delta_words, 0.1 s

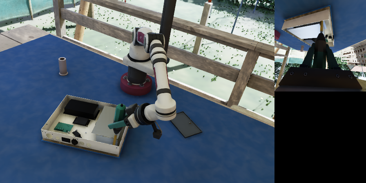R -20 622 660, -60 68 42, -56 2 -83, 34. Camera 768, 6 58 81, 100 -9 0

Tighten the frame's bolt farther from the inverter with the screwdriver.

R down 4 close 34
